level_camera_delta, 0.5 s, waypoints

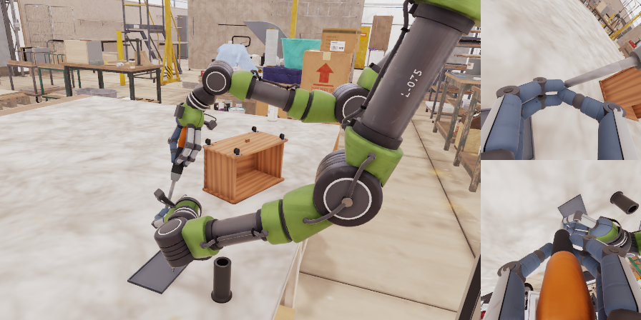R -150 324 852, -23 90 -36, 69 -12 -72, 19, tips 0 -17 144, 12 21 146, -12 16 146. L -174 459 800, -48 42 77, 59 -49 64, 0, tips 0 4 129, 12 -5 131, -12 -4 131. Base. Camera 565, 1 35 94, 100 -4 0

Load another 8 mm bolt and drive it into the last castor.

R501498500497512495485t500520490i500483494m500484493 L500500500500500500500t500496499i500505498m500504499 B500500500
